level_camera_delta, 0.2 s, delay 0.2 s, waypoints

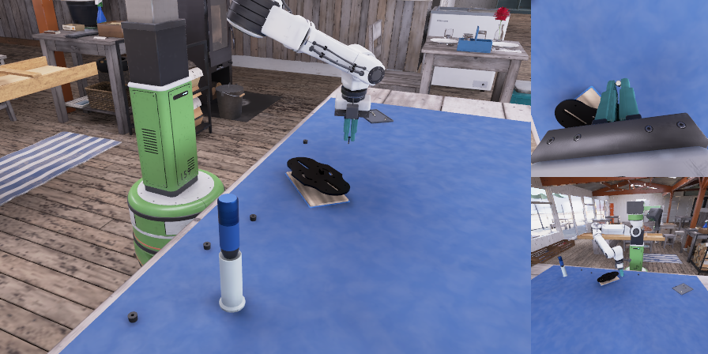R 249 447 1141, 4 99 16, 98 -1 -19, 8. Base. Camera 557, 0 46 89, 100 0 0

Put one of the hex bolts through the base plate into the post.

R445512433515555493492 B500499500
